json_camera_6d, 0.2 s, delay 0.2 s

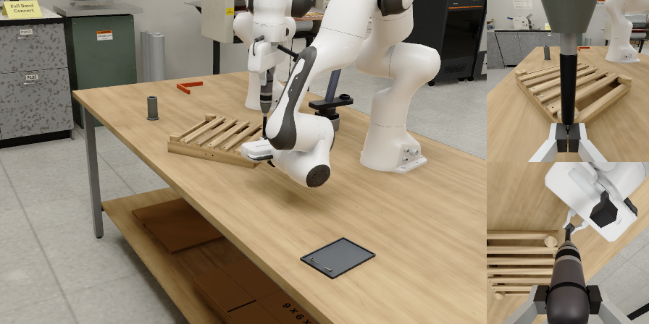R 66 -234 1501, -2 92 38, -41 34 -85, 35. L 65 -64 1563, -43 -35 83, 90 -15 41, 1. Camera 658, 3 -92 -38
{"right": {"position": [0.066, -0.234, 1.501], "rotation": [0.914, 0.175, -0.367, -0.406, 0.342, -0.847], "gripper": 0.035}, "left": {"position": [0.065, -0.064, 1.563], "rotation": [0.020, -0.923, -0.385, 0.901, -0.150, 0.407], "gripper": 0.001}}

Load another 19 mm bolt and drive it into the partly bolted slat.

{"right": {"position": [0.066, -0.235, 1.501], "rotation": [0.914, 0.169, -0.369, -0.406, 0.345, -0.846], "gripper": 0.000}, "left": {"position": [0.065, -0.065, 1.563], "rotation": [0.021, -0.922, -0.387, 0.900, -0.151, 0.409], "gripper": 0.000}}
